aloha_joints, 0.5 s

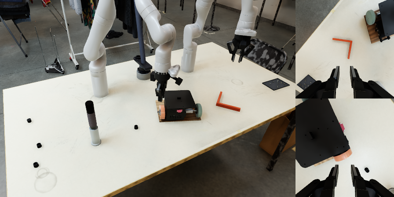R joints 38 26 15 105 -8 50 22, 434 -131 154, 1 1 -100, 66 -75 0, 29. L joints 3 18 -5 88 1 74 38, 488 283 291, 0 0 -100, -71 -70 0, 24. Camera 1190 -627 787, -71 39 -59, 48 88 1
[0.047, 0.317, -0.080, 1.533, 0.022, 1.296, 0.658, 0.28, 0.669, 0.447, 0.255, 1.836, -0.145, 0.870, 0.379, 0.33]

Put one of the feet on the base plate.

[0.047, 0.318, -0.079, 1.531, 0.022, 1.299, 0.658, 0.28, 0.522, 0.471, 0.374, 1.999, -0.260, 0.715, 0.307, 1.00]
